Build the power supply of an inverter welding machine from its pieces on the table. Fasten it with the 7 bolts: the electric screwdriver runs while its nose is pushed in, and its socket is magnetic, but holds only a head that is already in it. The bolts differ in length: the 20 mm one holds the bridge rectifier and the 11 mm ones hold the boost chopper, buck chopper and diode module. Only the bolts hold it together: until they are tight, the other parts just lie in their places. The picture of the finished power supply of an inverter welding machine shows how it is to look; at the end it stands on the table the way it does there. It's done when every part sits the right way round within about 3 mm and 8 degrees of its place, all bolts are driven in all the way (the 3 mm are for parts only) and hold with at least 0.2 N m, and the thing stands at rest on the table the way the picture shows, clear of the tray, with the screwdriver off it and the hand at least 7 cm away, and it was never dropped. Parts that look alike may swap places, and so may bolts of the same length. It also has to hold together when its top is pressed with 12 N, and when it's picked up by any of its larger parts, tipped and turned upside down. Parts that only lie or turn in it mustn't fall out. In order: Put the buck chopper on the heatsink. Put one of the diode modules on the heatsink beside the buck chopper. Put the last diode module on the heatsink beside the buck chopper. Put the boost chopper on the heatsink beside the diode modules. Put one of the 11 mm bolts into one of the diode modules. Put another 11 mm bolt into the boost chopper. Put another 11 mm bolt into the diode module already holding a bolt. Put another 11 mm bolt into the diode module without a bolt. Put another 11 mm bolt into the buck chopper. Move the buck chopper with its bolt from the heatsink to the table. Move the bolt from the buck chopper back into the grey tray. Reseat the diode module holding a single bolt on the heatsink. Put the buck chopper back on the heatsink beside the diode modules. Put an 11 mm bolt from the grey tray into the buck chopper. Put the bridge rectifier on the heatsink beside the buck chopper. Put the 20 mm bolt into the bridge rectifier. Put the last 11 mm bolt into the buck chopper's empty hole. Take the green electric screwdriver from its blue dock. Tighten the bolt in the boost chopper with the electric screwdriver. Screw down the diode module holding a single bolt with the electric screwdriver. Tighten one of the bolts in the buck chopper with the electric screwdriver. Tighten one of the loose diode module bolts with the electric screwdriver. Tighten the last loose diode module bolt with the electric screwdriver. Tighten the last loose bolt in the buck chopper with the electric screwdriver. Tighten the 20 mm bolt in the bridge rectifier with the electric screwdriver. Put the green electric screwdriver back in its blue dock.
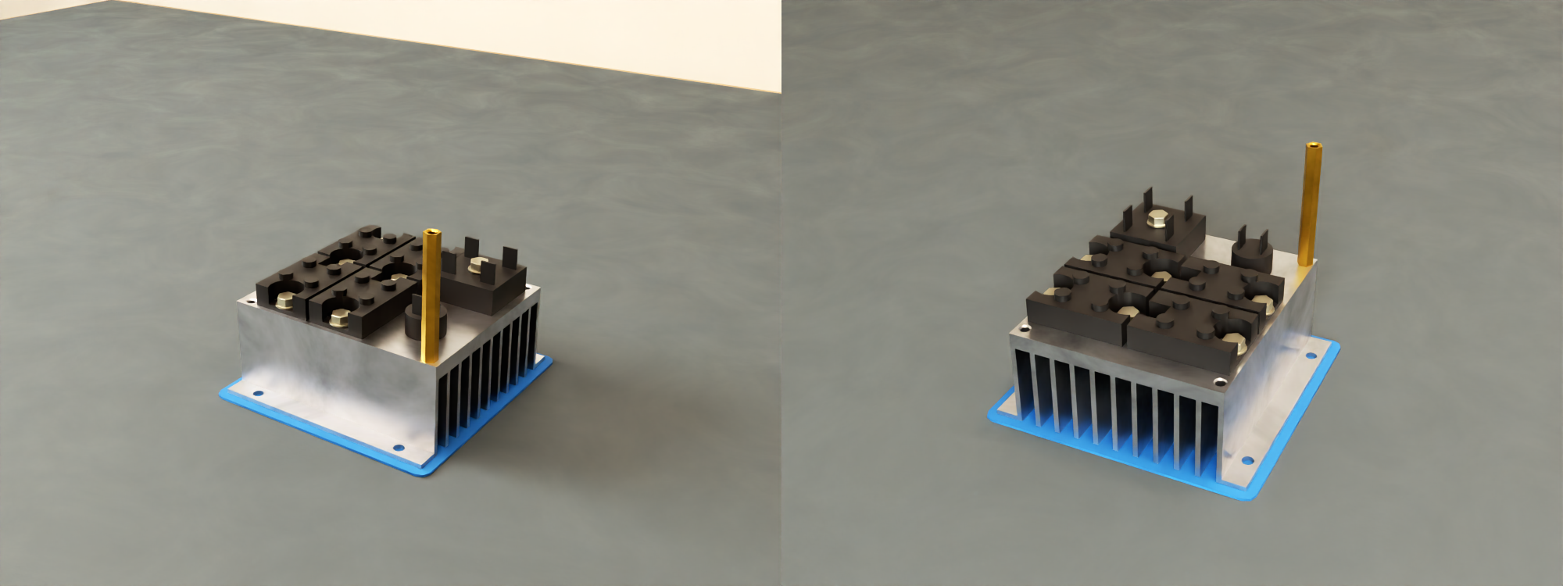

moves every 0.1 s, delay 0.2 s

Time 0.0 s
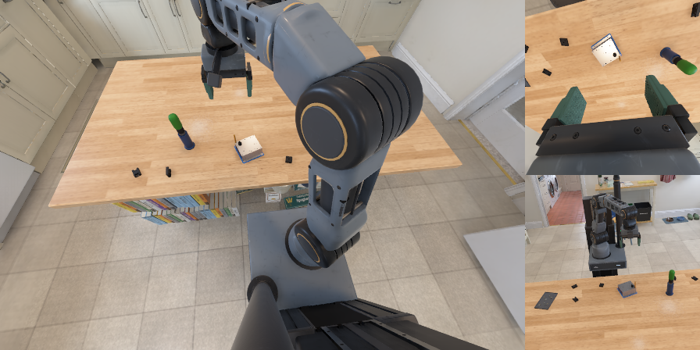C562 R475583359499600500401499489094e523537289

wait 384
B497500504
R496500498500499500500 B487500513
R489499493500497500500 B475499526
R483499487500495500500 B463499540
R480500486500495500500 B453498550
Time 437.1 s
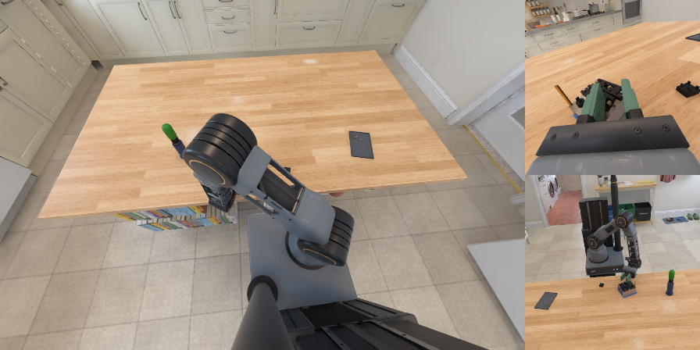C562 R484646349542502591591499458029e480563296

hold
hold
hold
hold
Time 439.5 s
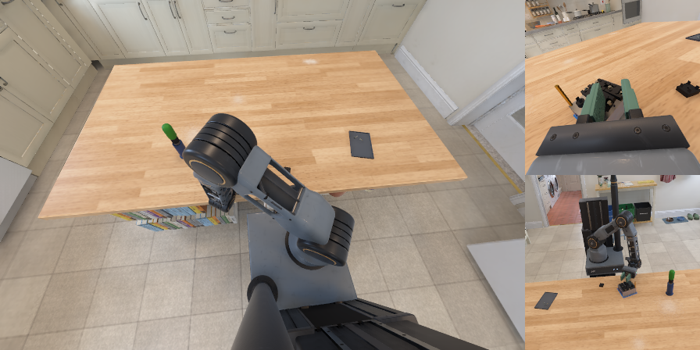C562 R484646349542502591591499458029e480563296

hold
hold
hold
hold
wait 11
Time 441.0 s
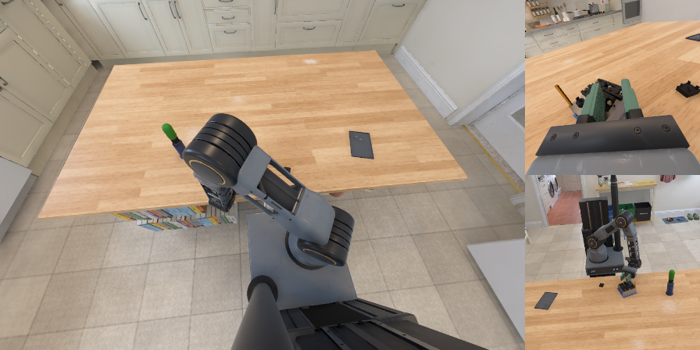C562 R484646349542502591591499458029e480563296

hold
hold
hold
hold
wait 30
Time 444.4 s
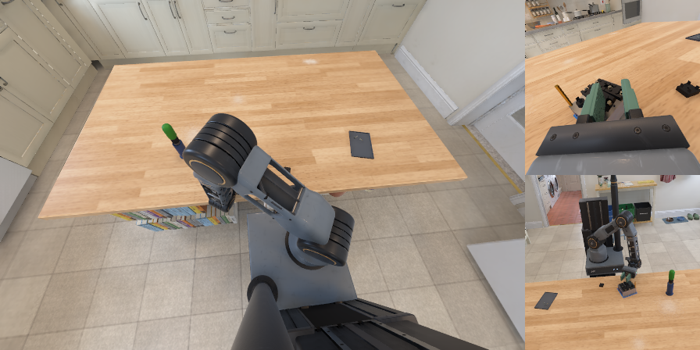C562 R484646349542502591591499458029e480563296

hold
hold
hold
hold
hold
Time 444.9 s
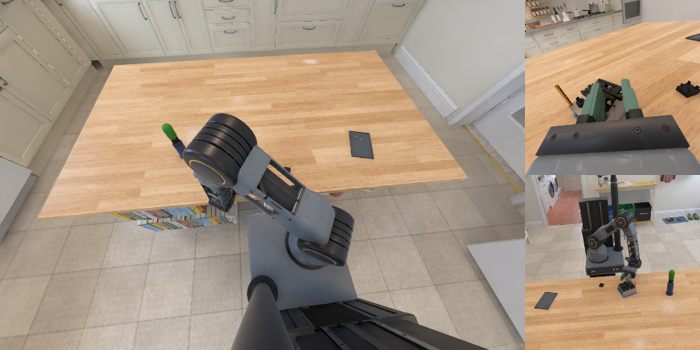C562 R484646349542502591591499458029e480563296

hold
hold
hold
hold
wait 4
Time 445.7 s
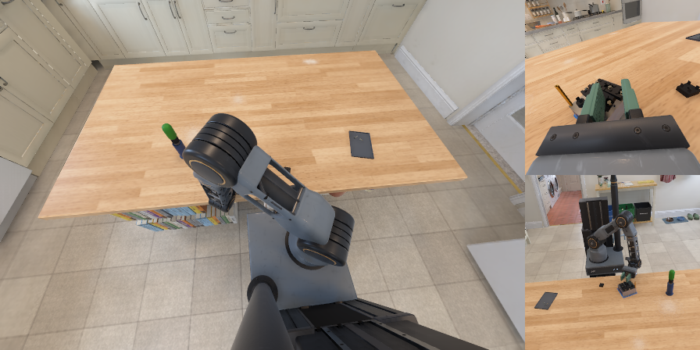C562 R484646349542502591591499458029e480563296

hold
hold
hold
hold
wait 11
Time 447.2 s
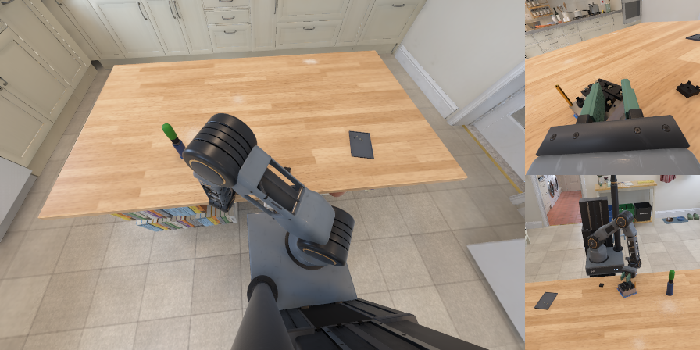C562 R484646349542502591591499458029e480563296

hold
hold
hold
hold
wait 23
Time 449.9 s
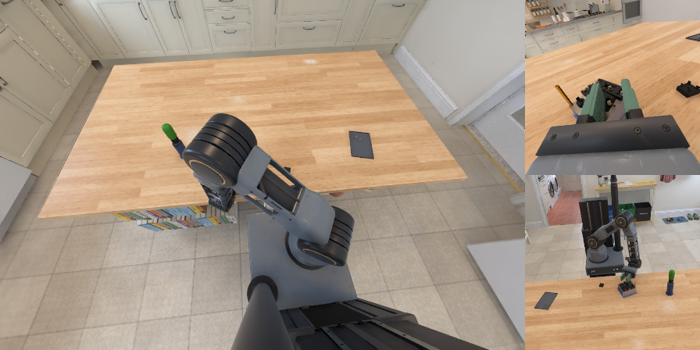C562 R484646349542502591591499458029e480563296

hold
hold
hold
hold
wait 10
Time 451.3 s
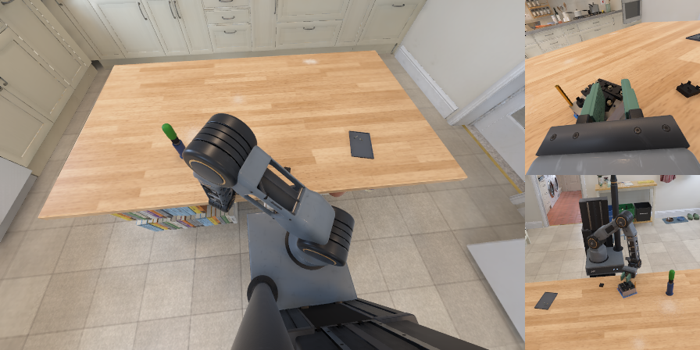C562 R484646349542502591591499458029e480563296

hold
hold
hold
hold
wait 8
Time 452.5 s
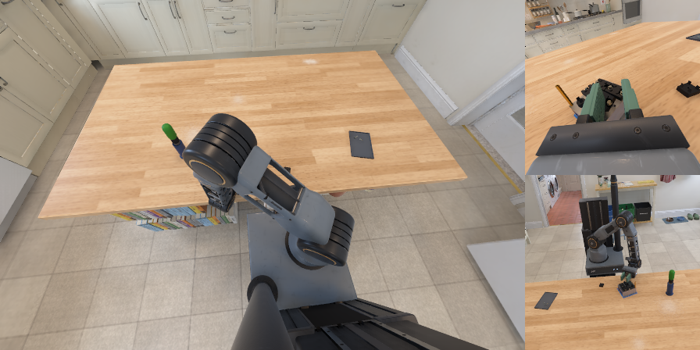C562 R484646349542502591591499458029e480563296

hold
hold
hold
hold
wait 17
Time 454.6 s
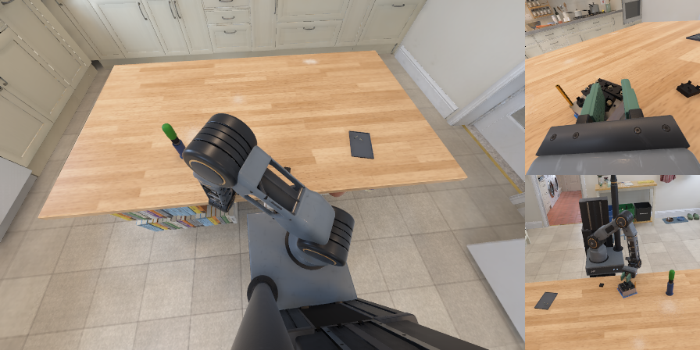C562 R484646349542502591591499458029e480563296

hold
hold
hold
hold
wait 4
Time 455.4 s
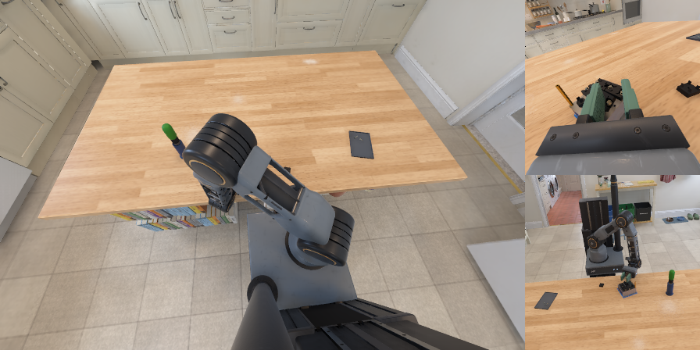C562 R484646349542502591591499458029e480563296

hold
hold
hold
hold
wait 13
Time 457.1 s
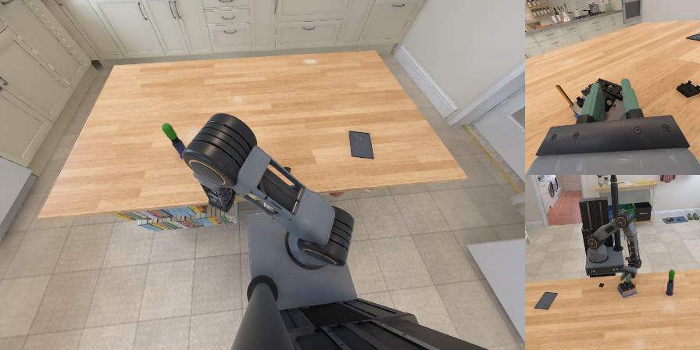C562 R484646349542502591591499458029e480563296

hold
hold
hold
hold
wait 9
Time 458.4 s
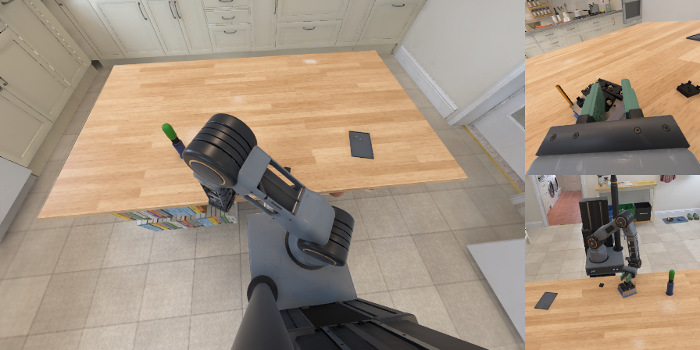C562 R484646349542502591591499458029e480563296

hold
hold
hold
hold
hold
